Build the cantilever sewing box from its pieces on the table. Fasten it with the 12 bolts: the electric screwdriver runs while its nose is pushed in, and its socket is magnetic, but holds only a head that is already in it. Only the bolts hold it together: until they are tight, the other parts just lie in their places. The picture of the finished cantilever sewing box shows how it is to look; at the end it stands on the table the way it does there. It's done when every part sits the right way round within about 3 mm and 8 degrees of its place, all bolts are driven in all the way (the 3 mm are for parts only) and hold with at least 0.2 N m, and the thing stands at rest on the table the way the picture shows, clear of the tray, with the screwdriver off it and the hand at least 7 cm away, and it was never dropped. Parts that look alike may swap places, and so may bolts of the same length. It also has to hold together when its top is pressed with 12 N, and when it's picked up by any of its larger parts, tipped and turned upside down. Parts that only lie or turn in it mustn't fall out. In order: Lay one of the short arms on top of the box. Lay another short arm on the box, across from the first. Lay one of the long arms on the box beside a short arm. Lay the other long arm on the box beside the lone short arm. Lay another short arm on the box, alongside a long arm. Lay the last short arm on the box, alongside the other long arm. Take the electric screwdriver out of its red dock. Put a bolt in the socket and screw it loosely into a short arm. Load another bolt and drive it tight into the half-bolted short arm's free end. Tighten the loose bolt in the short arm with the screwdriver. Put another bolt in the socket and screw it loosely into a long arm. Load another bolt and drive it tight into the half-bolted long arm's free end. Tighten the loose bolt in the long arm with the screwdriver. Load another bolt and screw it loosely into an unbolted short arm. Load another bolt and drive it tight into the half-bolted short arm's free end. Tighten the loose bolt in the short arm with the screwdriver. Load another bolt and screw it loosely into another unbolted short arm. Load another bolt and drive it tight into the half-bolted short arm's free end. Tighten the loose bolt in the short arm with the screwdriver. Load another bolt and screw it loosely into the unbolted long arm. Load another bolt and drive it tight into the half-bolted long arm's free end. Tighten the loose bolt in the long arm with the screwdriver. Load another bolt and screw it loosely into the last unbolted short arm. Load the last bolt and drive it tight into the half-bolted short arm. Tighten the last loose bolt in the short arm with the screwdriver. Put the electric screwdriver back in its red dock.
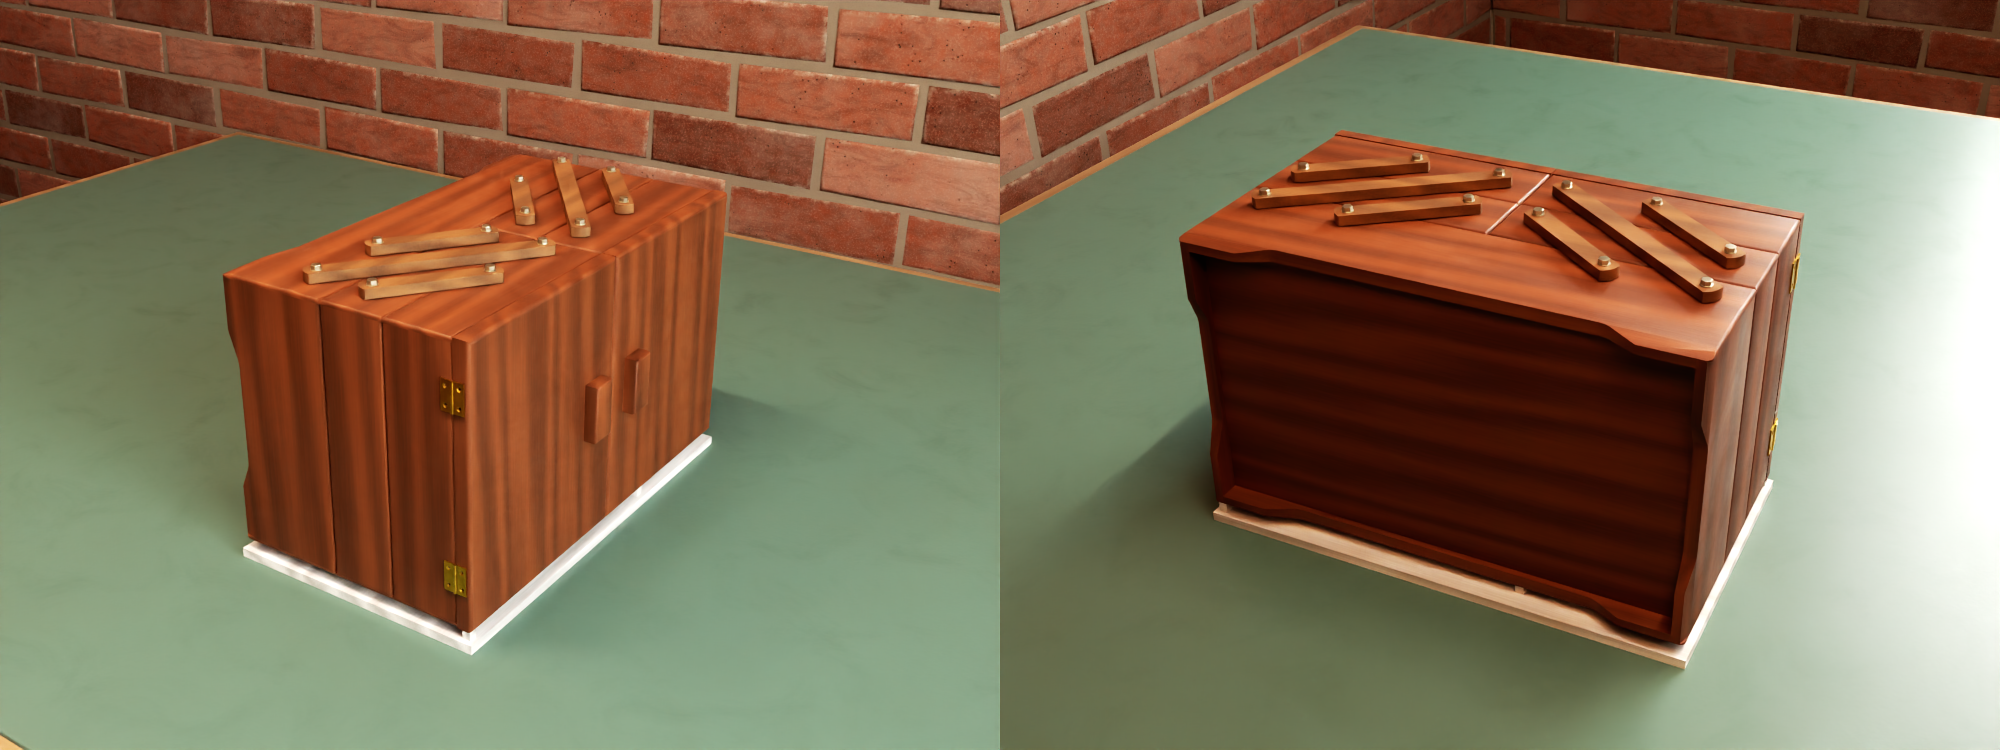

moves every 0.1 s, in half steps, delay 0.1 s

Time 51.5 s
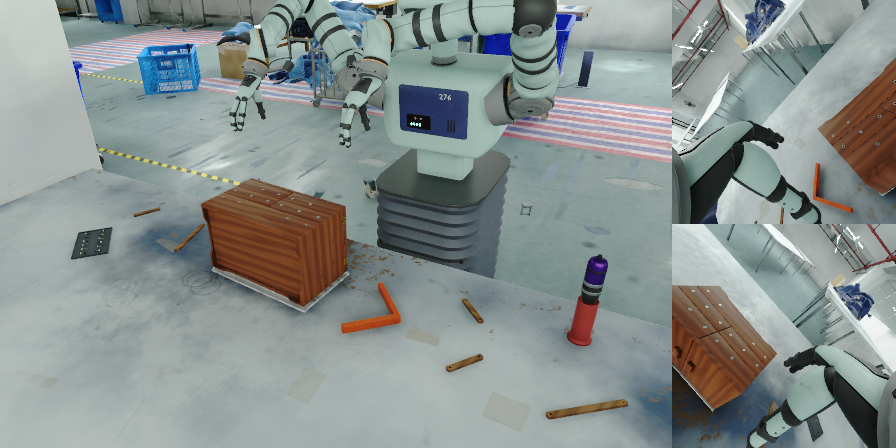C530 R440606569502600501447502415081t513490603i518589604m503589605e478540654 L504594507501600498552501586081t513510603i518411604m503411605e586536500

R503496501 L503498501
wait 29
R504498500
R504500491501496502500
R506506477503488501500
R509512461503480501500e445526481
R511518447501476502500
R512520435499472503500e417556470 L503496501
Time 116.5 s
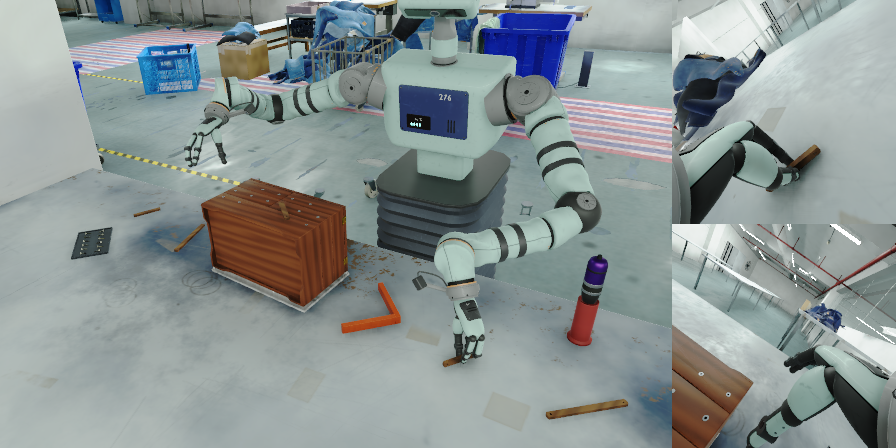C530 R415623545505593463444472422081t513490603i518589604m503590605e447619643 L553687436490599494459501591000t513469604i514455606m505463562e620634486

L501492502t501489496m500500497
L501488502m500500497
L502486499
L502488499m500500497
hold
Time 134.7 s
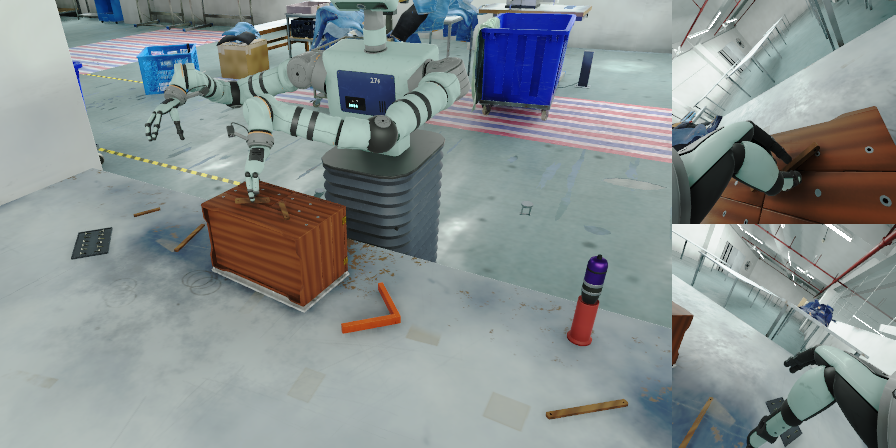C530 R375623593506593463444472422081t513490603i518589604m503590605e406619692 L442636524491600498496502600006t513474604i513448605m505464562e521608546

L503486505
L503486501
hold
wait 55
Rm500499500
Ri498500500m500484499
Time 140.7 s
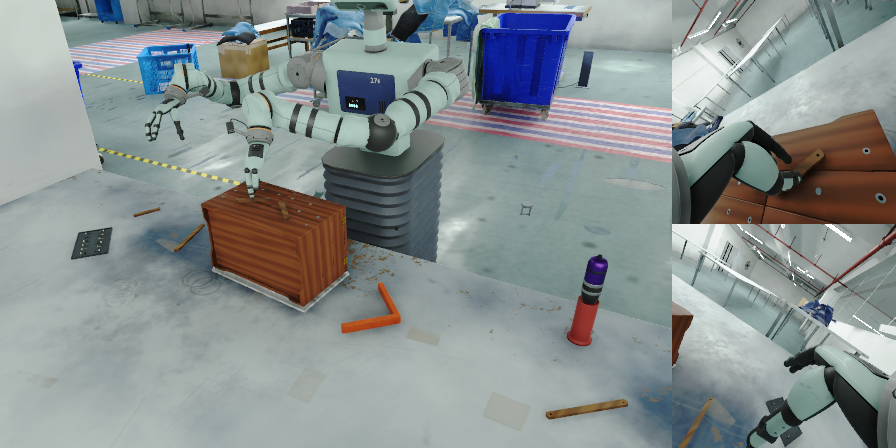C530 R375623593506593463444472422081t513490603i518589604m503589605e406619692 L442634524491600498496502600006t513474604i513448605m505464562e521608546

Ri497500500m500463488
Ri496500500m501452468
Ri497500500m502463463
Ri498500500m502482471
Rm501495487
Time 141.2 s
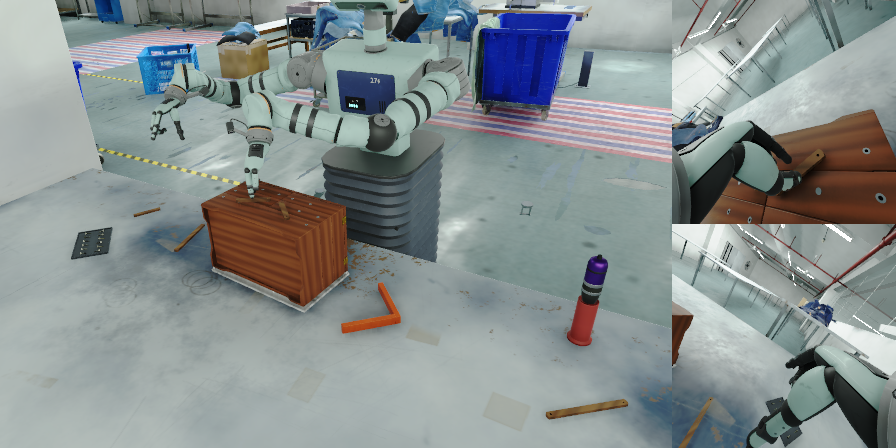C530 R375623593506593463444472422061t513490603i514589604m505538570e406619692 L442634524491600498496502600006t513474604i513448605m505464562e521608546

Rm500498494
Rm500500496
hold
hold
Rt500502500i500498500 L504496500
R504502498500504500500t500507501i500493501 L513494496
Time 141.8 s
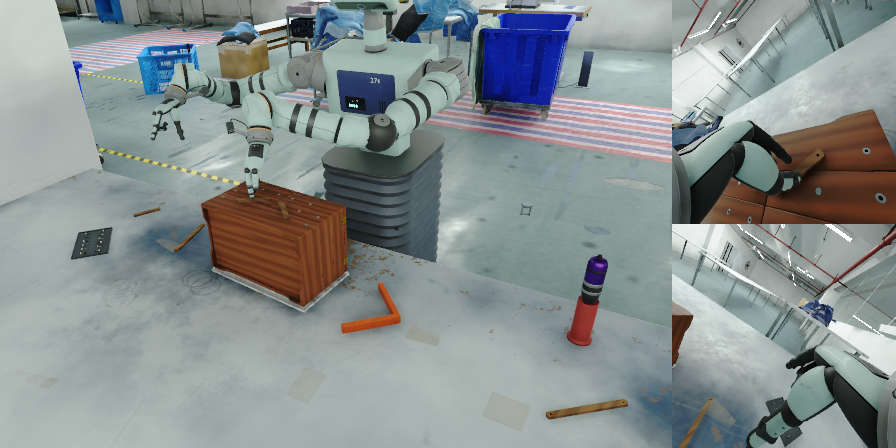C530 R375623593506593463444472422061t513489603i513589604m505537563e406619692 L442634524491600498496502600006t513474604i513448605m505464562e521608546

R505512493502510499500t500512501i500489501 L527490487498502501500
R511524486504518496500t500515501i500486501 L548486471497506504500
R512536479505526493500t500513500i500486500 L568482462496510504500
R512544474504530494500t500512500i500487500 L580478454494512505500
R512548474504532496500t500513500i500488500 L582478450494512505500
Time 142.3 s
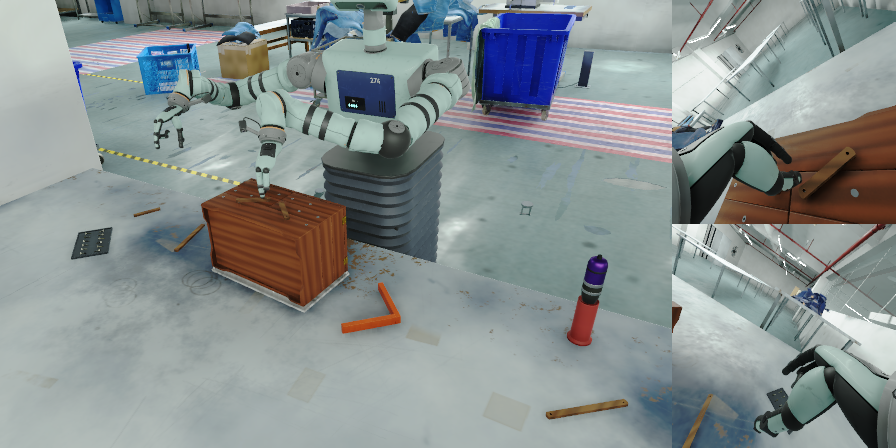C530 R376631589504594465431477431036t513506604i513571605m505537563e405621688 L454631517488599495502505600006t513474604i513448605m505464562e535612536

R513552473506534495500t500513500i500488500 L584476449493512504500e591502459
R513552473507536492500t500510500i500488500 L586474448495512503500
R514550475505534493500t500509500i500488500 L588474447496514504500
R514548475506534495500t500510500i500495500 L588476447494514505500
R513546476506534495500i500495500 L588476447494512505500
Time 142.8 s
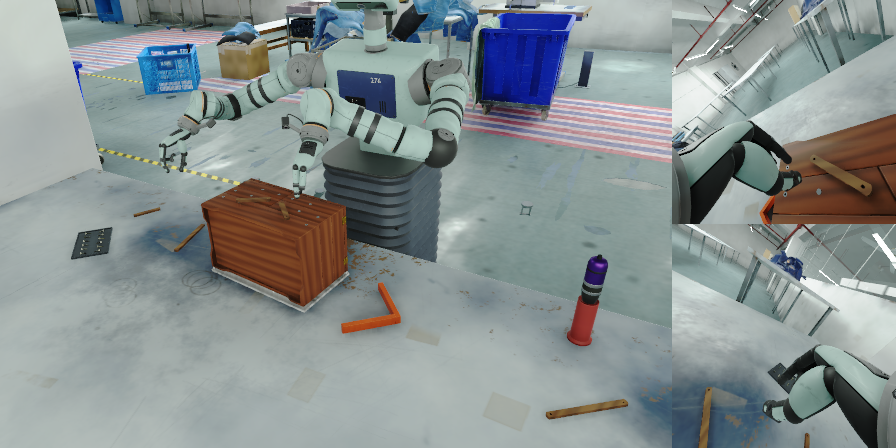C530 R379646582499595470411486456011t513521605i513554606m505537563e406630675 L476625503482598491514511598006t513474604i513448605m505464562e562613527

R513546476505534493500t500507498i501491498m500500499 L586478448494512505500
R512548479507534492500t502520492i504476490m500500497 L583480447494512505500
R512550479508534494500t504531483i507467481 L581480448494512505500
R512552479506534495500t503525487i505476485m500500497 L582480450493512504500
R512552479505534493500t503520490i504482489m500500497 L583478452493512504500
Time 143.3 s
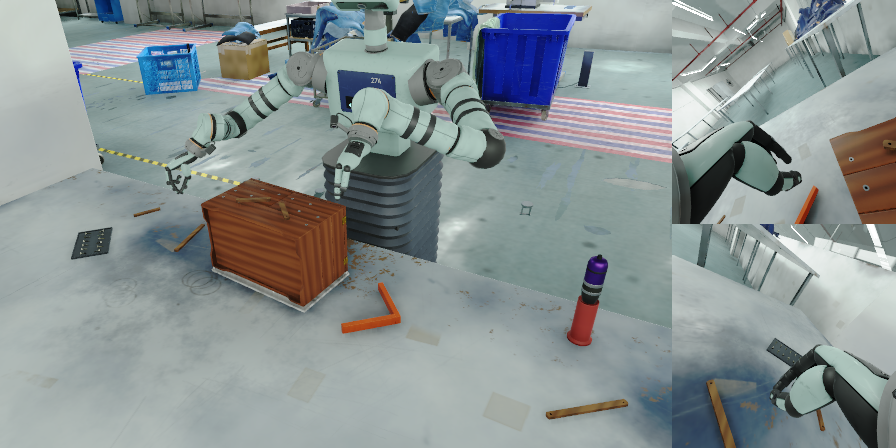C530 R382660575497597477401494487000t512534602i515540602m505537560e411640659 L499620488476596488525519595006t513474604i513448605m505464562e587612528

R511554481505534493500t501494503i498511504m500500503 L583476452494512505500
R511554481506534495500 L584476449494512505500
R508554485506532495500i498510503 L584478449494512505500
R505552488506530495500t501497501 L582478450494512505500e551498521
R504544494504522496500 L580480454494512505500
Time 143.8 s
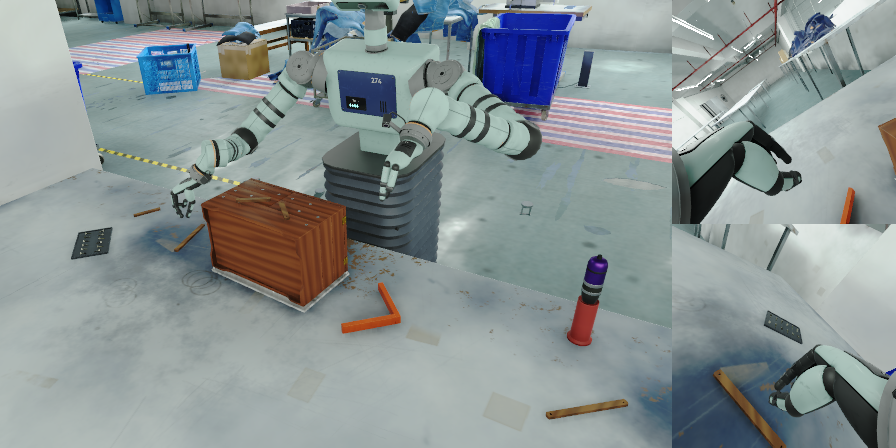C530 R384676570497599484402501518001t512529604i513549605m505537563e421648644 L522614474469594485535526590006t513474604i513448605m505464562e606610534

R503536496503516496500 L577482457494512505500
R500524500 L562484467495508503500
R499514503 L541488479496504502500
R499506503 L520492490
hold
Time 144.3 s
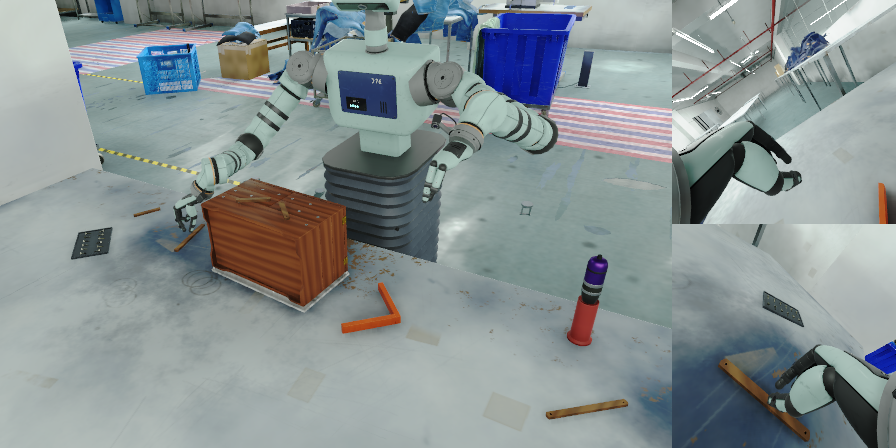C530 R385684569498599486404502528002t512529604i513550605m505537563e423649642 L538611464464592484541531586006t513474604i513448605m505464562e613609537

hold
hold
hold
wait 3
L501496502500502500500
hold
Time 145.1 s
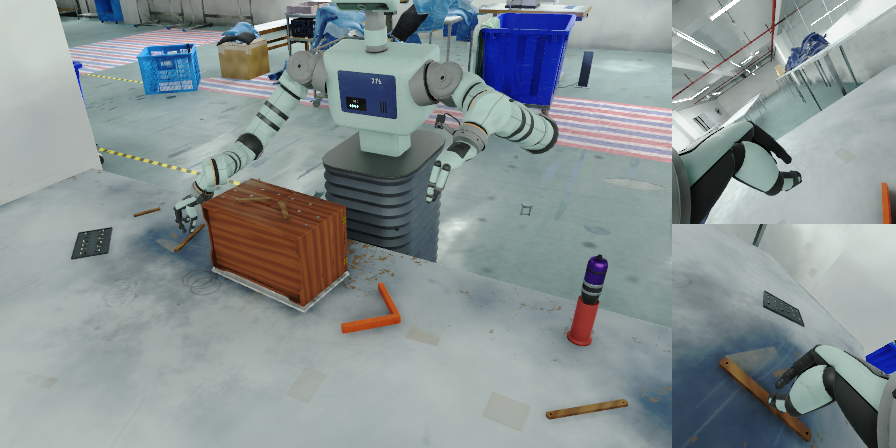C530 R385684569498599486404502528002t512529604i513550605m505537563e423649642 L538611464465592484541531586006t513474604i513448605m505464562e613609537

hold
hold
R499498503499500498500
R498502501496500488500
R496506500494498479500e489488501
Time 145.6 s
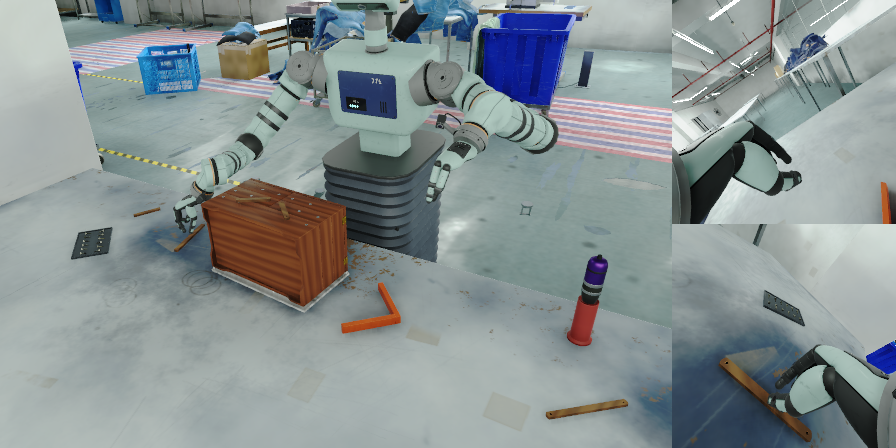C530 R385685569502599485404506528002t512529604i513550605m505537563e423649642 L538611463465592484542531585006t513474604i513448605m505464562e613609537

R496506502493498481500
R497508504495500489500
R499508503 L500498504
R498506501
hold
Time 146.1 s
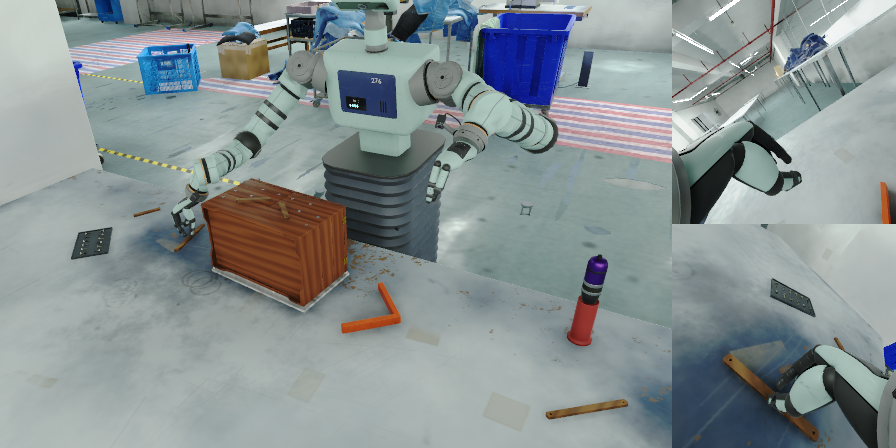C530 R384688568511598482405516527002t512529604i513550605m505537563e421648642 L538611464465592484542531586006t513474604i513448605m505464562e613609537

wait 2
Rt501500500
hold
R503500501
hold
R504500500
R508500498t501499501
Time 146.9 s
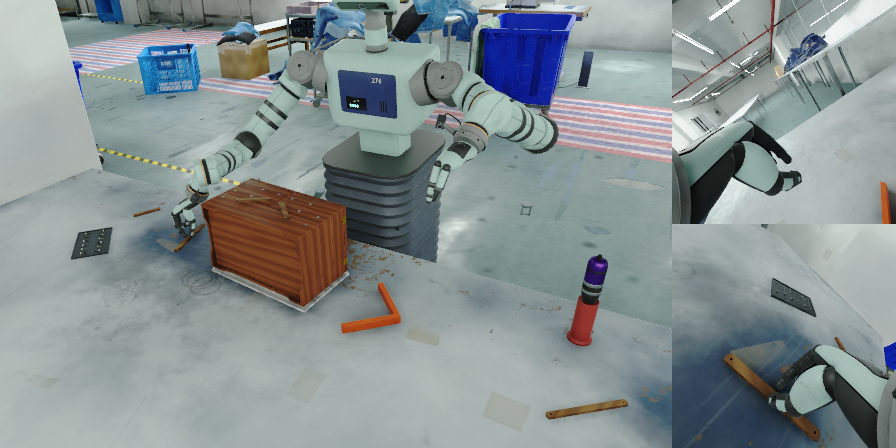C530 R385688568511598482405516527001t512529604i513550605m505537563e421648642 L538611464465592484542531586006t513474604i513448605m505464562e613609537

R511500499t501498501
R509498500
R509498500
R511498499
R509496500501500502500
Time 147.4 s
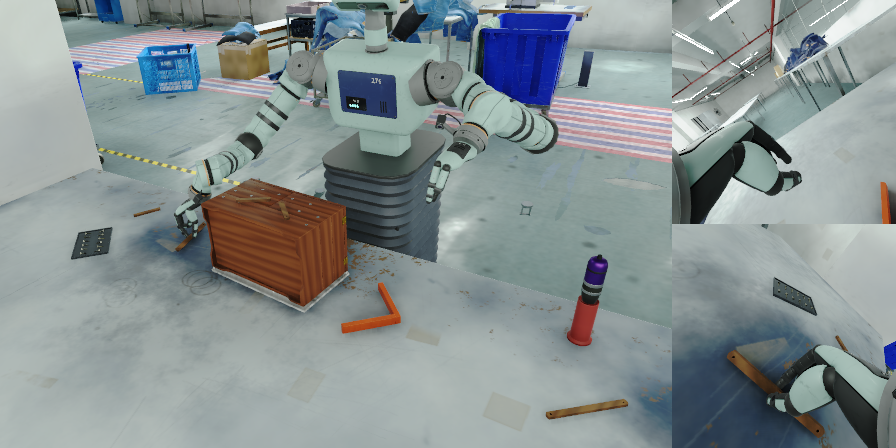C530 R387688567511598482405516527003t513528605i513550605m505537563e423649642 L538611464465592484542531586006t513474604i513448605m505464562e613609537

R507496501502500504500t499502500
R505498502504500512500t499506500i500496501
R504498503506502521500i500496500
R503496501505504520500t500506500i501494500
Rt501503499i501495499
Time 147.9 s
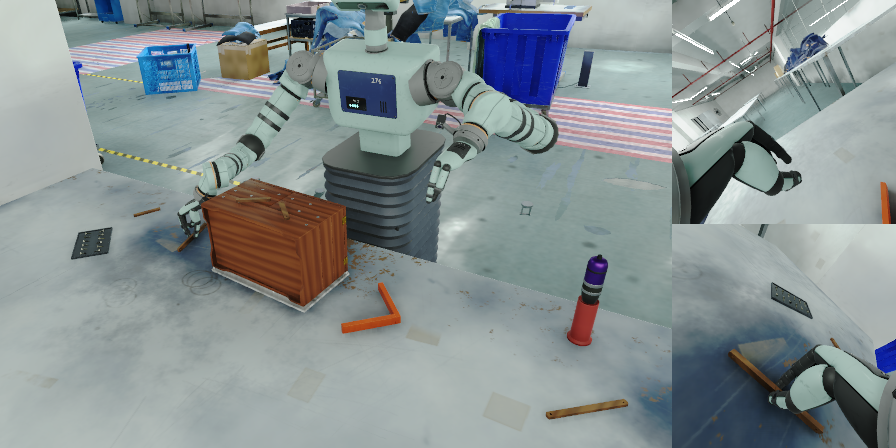C530 R388688567500599485404504528000t512532605i513548606m505537563e425650641 L538611464465592484542531586006t513474604i513448605m505464562e613609537

Rt501507497i502492497m500500498
R499498503t501511495i502488495m500500497
Rt501513495i502488495
R500494504m500500497
R502490504m500500497
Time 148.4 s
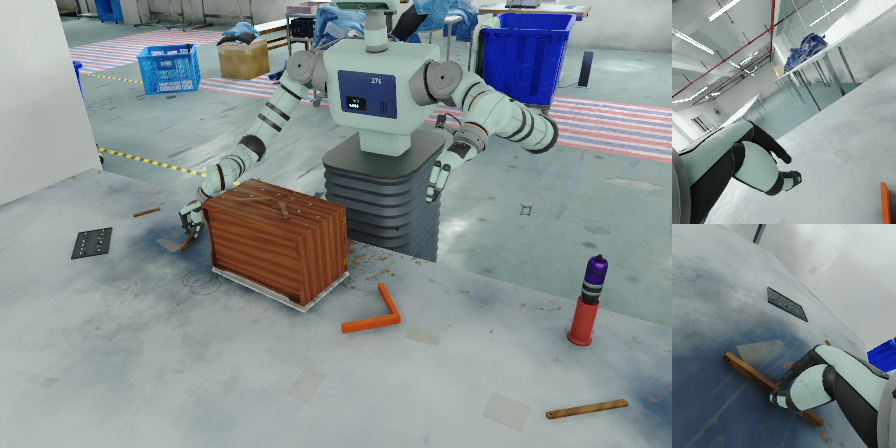C530 R388688567498599486404502529000t512533604i514546606m505537560e425650640 L538611464465592484542531586006t513474604i513448605m505464562e613609537

R499486503t502511496
R498486501m500500497
hold
Rm500500498
Rm500500498
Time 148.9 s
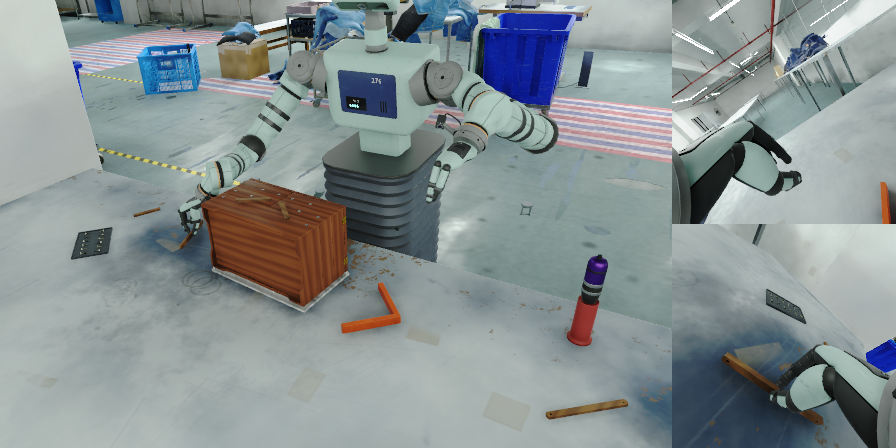C530 R388686567498599486404502529000t513533604i514546606m505537556e425650640 L538611464465592484542531586006t513474604i513448605m505464562e613609537

Rm500500498
Rm500500498
Rm500501498
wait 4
Rt502511496
hold
hold
hold
R502496504
R502490504500498500500
R499484503500496500500t503511496e491492500
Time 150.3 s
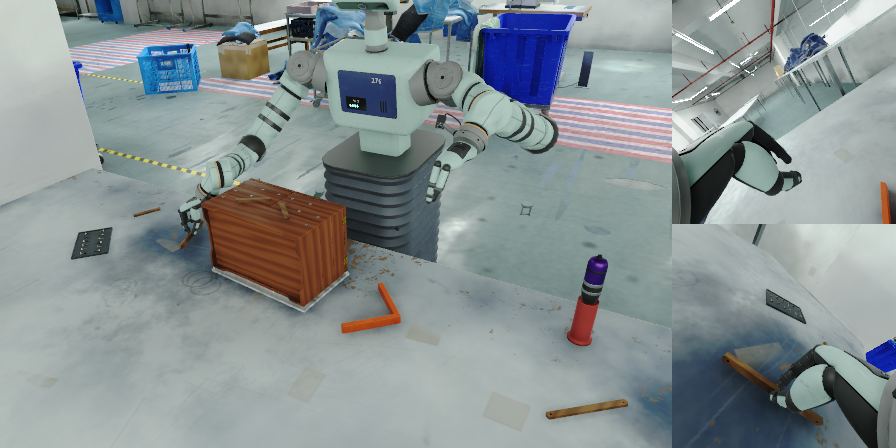C530 R388685567498599486404502529000t513533604i514546606m505538553e425650640 L538611464465592484542531586006t513474604i513448605m505464562e613609537

R499472503500492500500
R499458503500484500500
R501450502500478500500
R503446501500474500500
R504444498499472498500e474480511
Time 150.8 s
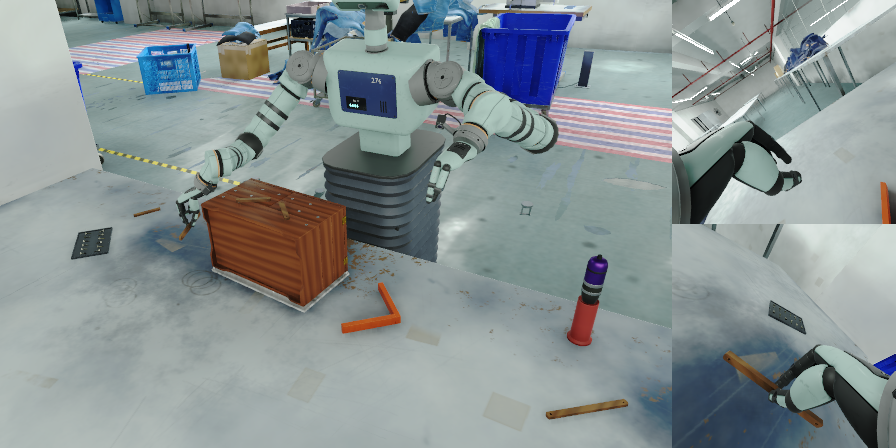C530 R388676567500599486401502515000t513533604i514546606m505538553e421648643 L538611464465592484542531586006t513474604i513448605m505464562e613609537

R505442497499472498500
R508440498500472500500
R510440497500470500500
R513440496500468500500
R515442495500470500500e478474500
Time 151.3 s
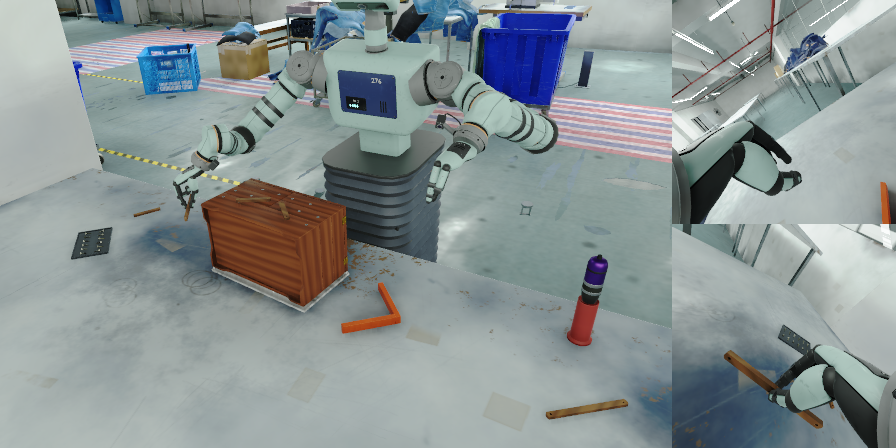C530 R390660566504599486401502487000t514533604i514546606m505538553e415643646 L538611464465592484542531586006t513474604i513448605m505464562e613609537

R518442491499470498500
R519442488499468498500
R522442487500468500500
R530444483500470500500
R531446482499470498500
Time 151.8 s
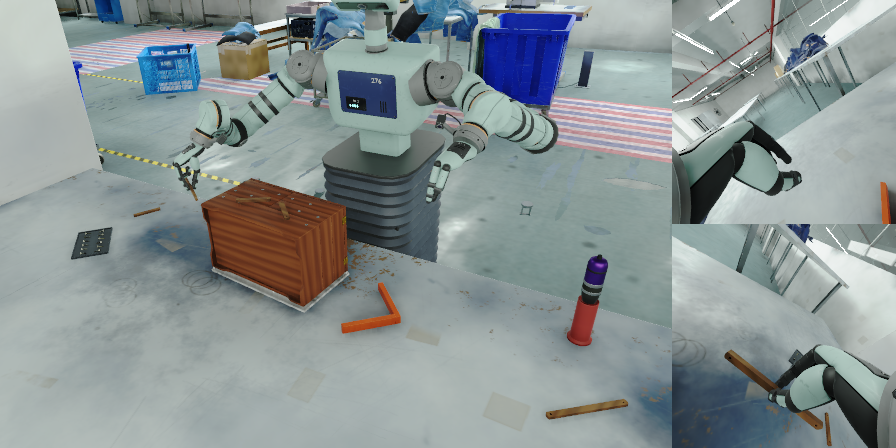C530 R396645563508599488409502458000t514533604i514546606m505538553e411636643 L538611464465592484542531586006t513474604i513448605m505464562e613609537

R532448484499468498500
R534452483500468500500
R537456479500470500500
R539460476499470498500
R542464472499470498500
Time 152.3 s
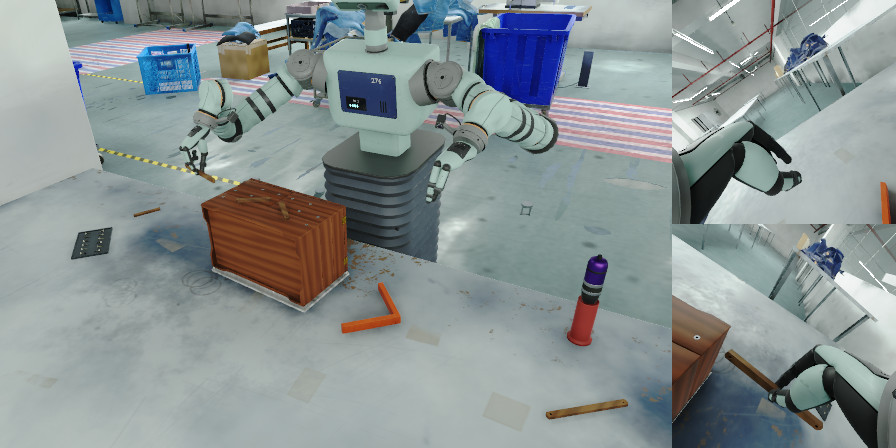C530 R406632557511599491426502433000t514533604i514546606m505538553e409630636 L538611464465592484542531586006t513474604i513448605m505464562e613609537

R545468473500470500500
R547474474500470500500t501511496
R549480473499470498500e516498465
R547484474499470498500
R549488473499468498500
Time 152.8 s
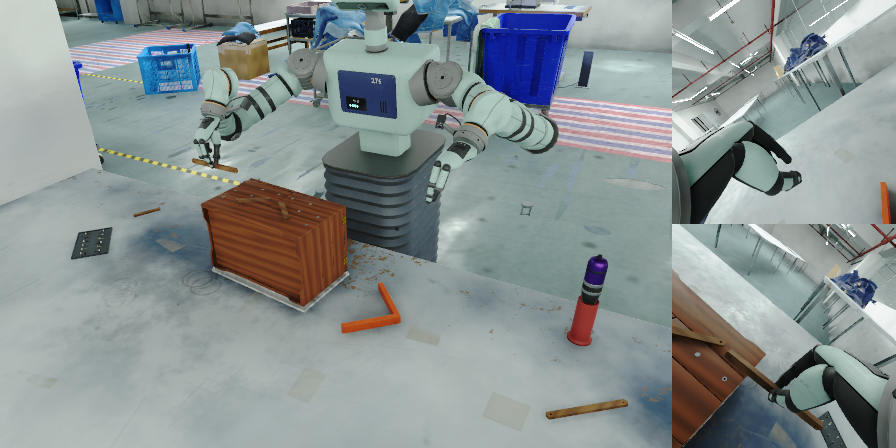C530 R419626549514599495448502414000t514533604i514546606m505538553e412627627 L538611464465592484542531586006t513474604i513448605m505464562e613609537

R549492473499468498500
R549500473500468500500
R548508471500468500500e529512468
R547514474497470499500
R547518477497470499500
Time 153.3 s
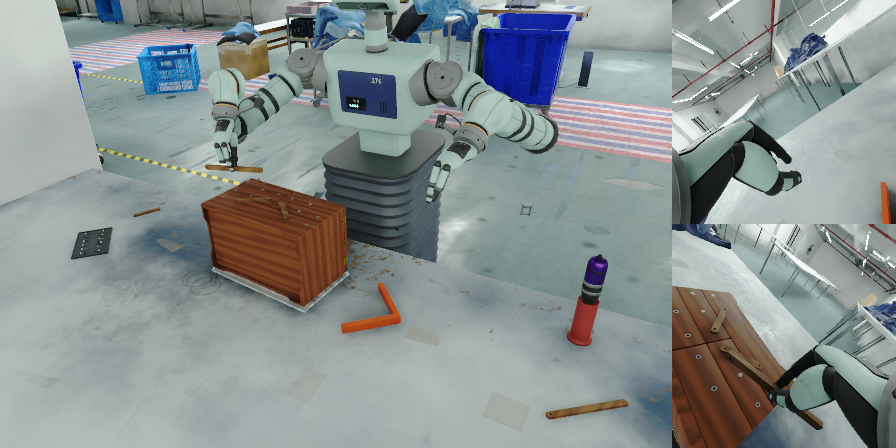C530 R432626540515599499477503403000t514533604i514546606m505538553e418629619 L538611464465592484542531586006t513474604i513448605m505464562e613609537

R536526482500474500500
R523528488500480500500
R511522495499488498500
R504514500
hold
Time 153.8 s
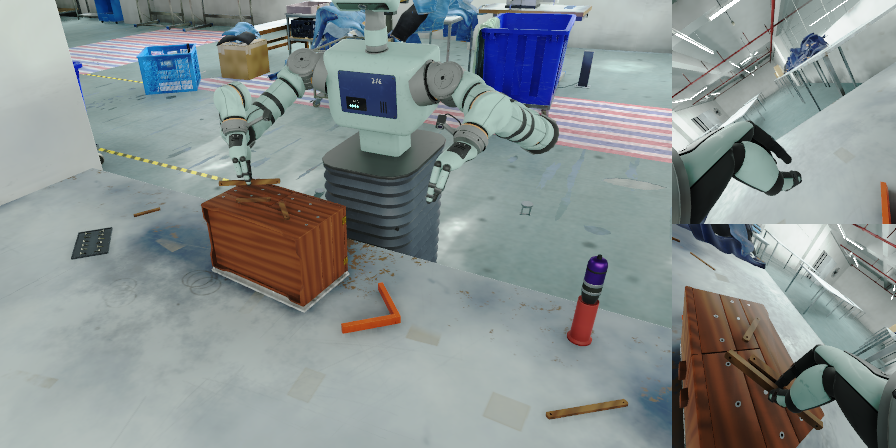C530 R439633536515599502495503400000t514533604i514546606m505538553e422632617 L538611464465592484542531586006t513474604i513448605m505464562e613609537

R499500503498500501500
hold
hold
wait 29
R500498504500498500500i501490496
R500500504t501509497i501491497
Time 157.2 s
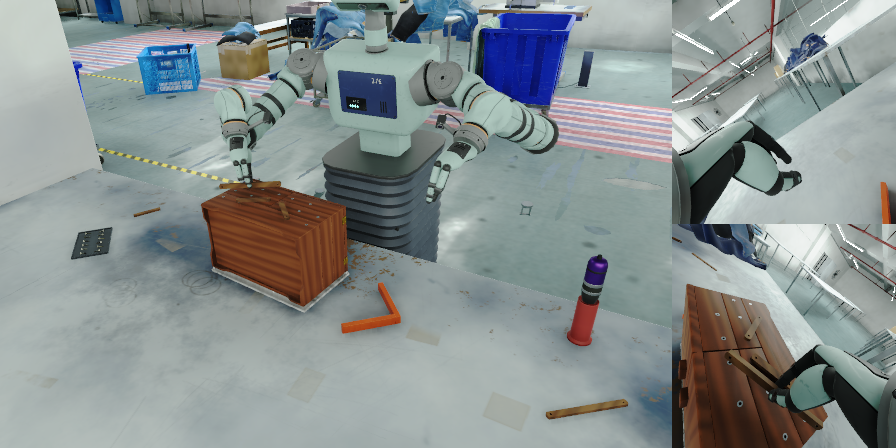C530 R439634536515599501496502400000t514533604i514546606m505538553e422633618 L538611464465592484542531586006t513474604i513448605m505464562e613609537

R500504504501496502500i501492497
R502508504t500508498
R501510502498496501500t500507498m500500501
R499508503i501493498
R499508503t501507498m500499501
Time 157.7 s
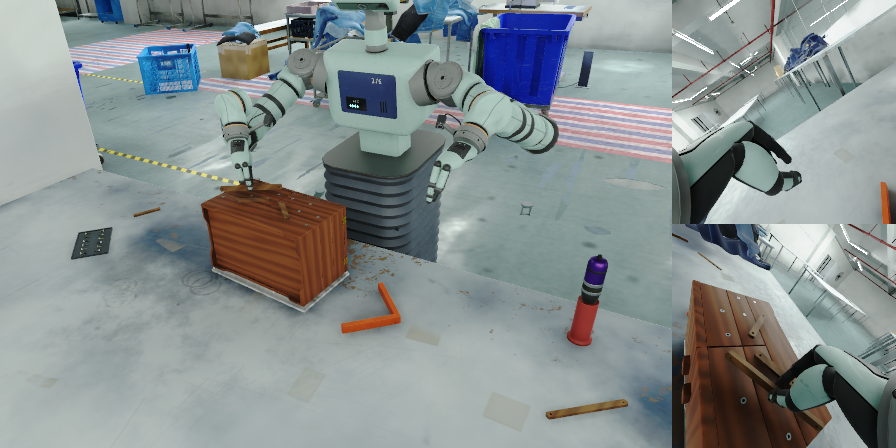C530 R440637536514599502499502400000t513532605i514546606m505538553e423634619 L538611464465592484542531586006t513474604i513448605m505464562e613609537

R499508503m500499501
R500506504
R500502504t501506498m500500501
hold
Ri501493498
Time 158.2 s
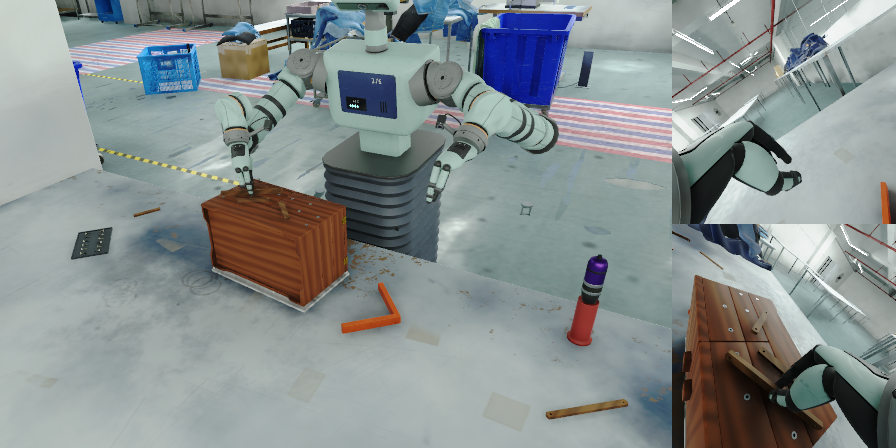C530 R440639536514599502499502400000t513533605i514547606m505537554e423635619 L538611464465592484542531586006t513474604i513448605m505464562e613609537

hold
hold
Rm500500501
hold
hold
hold
hold
hold
hold
Rt500506498
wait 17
Rt500503499i500497499
Rt501500500i500499500
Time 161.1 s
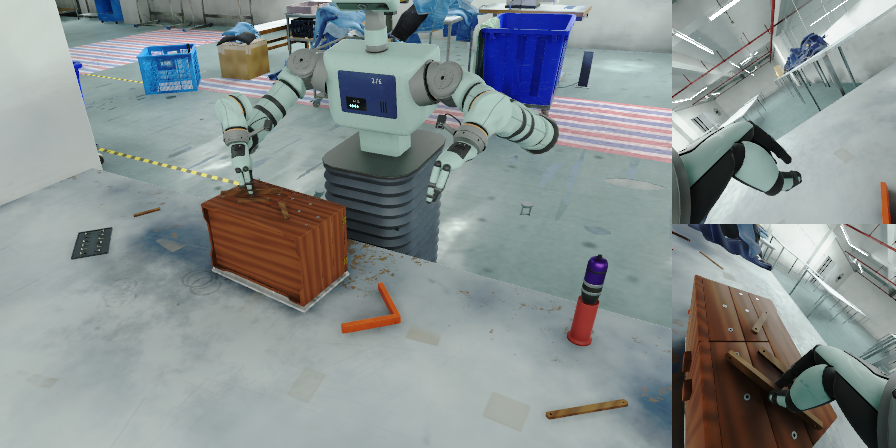C530 R440639536514599502499502400000t513532605i514547606m505537556e423635619 L538611464465592484542531586006t513474604i513448605m505464562e613609537

Rt500499500i500501500
Rt500498500i500502500
Rt500498500i500502500
Rt500497500i500503500
Rt500495500i499507499m500500502
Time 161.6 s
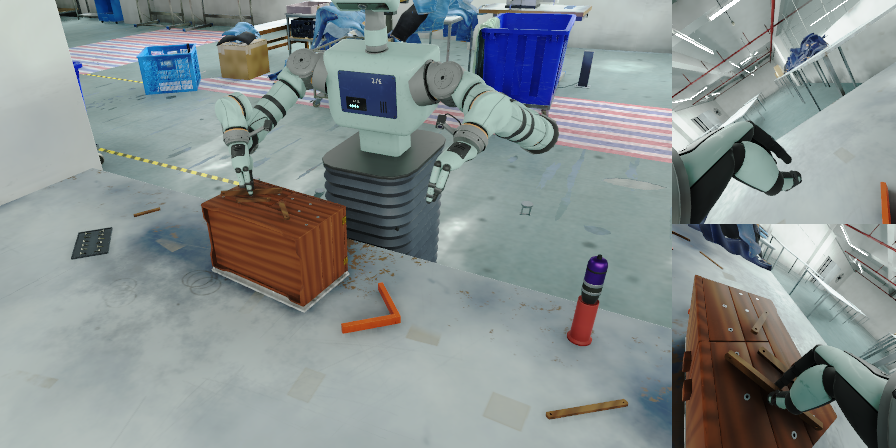C530 R440639536514599502499502400001t513530605i514548606m505537556e423635619 L538611464465592484542531586006t513474604i513448605m505464562e613609537

Rt500496500
Rt500498500i499504499
Ri500501500m500500502
R499496503i500499500
Rm500500502e508502494
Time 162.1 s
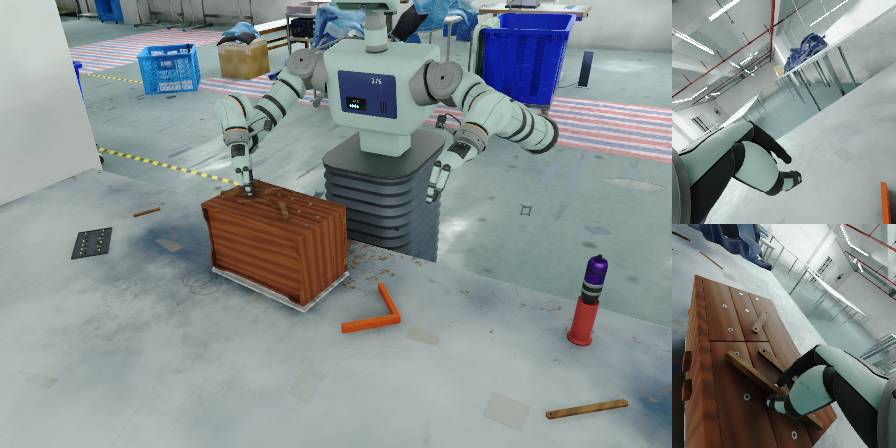C530 R440639536514599502499502400007t513526605i513554605m505537558e423635619 L538611464465592484542531586006t513474604i513448605m505464562e613609537

Rm500500502
Ri500499500
Rm500500502
R501496502500500500500
R503494496
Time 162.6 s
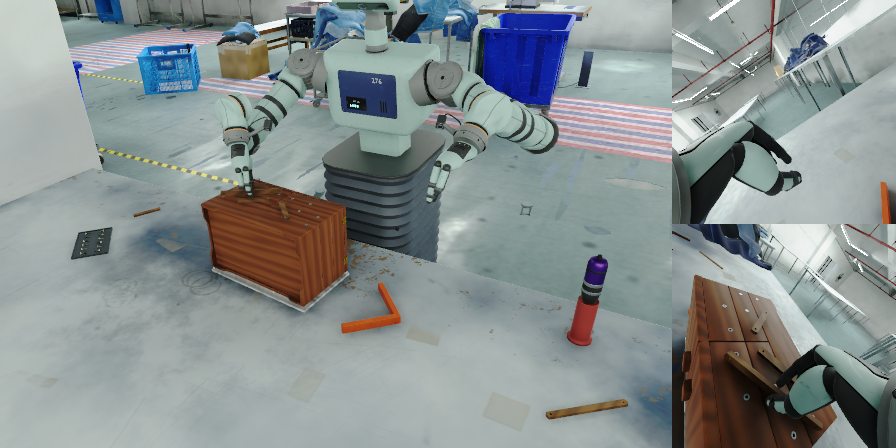C530 R440639536514599502499502400007t513526605i513553605m506537561e424636619 L538611464465592484542531586006t513474604i513448605m505464562e613609537

R504494494m500500501
R501492493
R499490494m500499501
R499490494
R500490496
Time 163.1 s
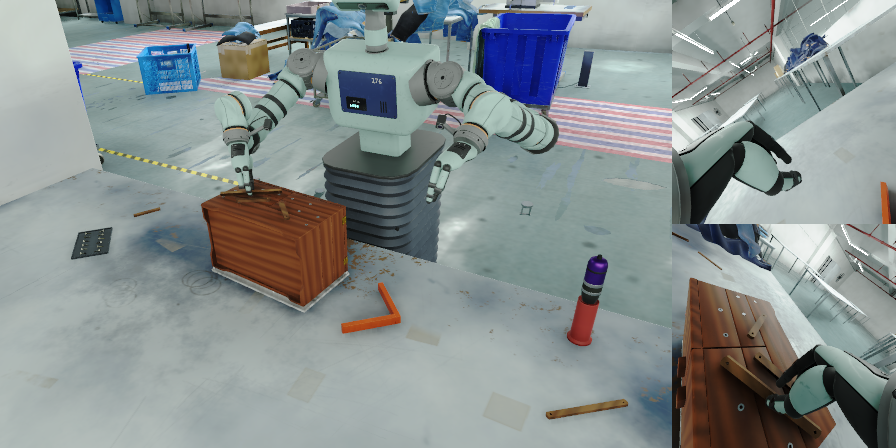C530 R440637533514599502499502400006t513526605i513553605m506537562e425634616 L538611464465592484542531586006t513474604i513448605m505464562e613609537

R501484502
R501484506
hold
R497496504
hold
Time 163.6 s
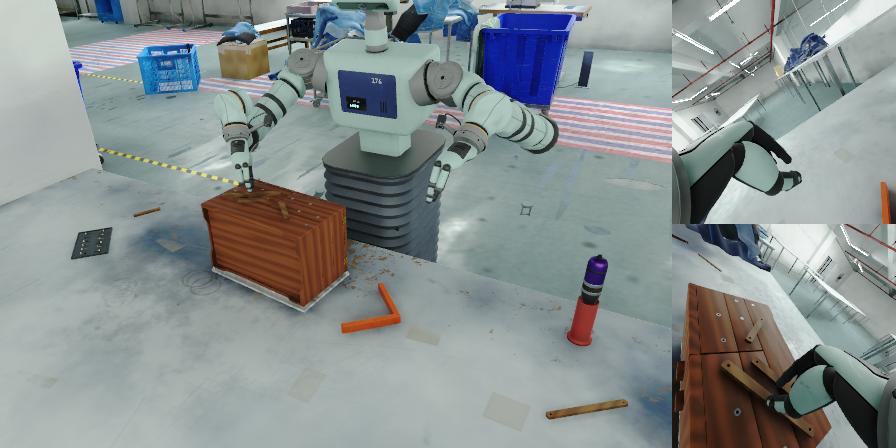C530 R440635533514599502499502400006t513526605i513553605m506536563e424633616 L538611464465592484542531586006t513474604i513448605m505464562e613609537

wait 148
Rt500503500i500498500
R500492504t500504499
R500484504t500507498i500495499m500500498
R499474503t500506498i501495498m500500497
R499468503t500499500i500499500m499500500
